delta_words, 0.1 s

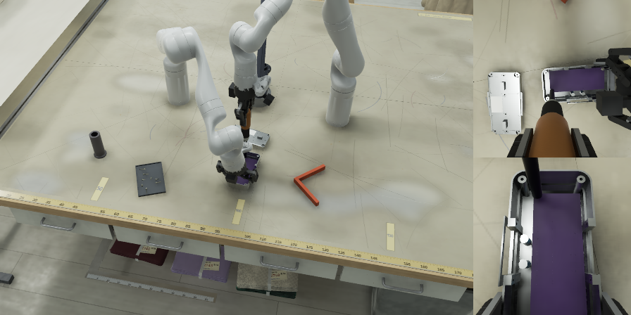R -3 1296 1149, 13 93 35, 94 0 -33, 79. L 19 1110 1259, 0 100 0, -39 0 -92, 36. Camera 1328, -1 72 69, 100 1 0

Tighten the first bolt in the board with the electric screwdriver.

R left 1 down 9 away 3 tipaway 0 close 9 L down 2 close 36
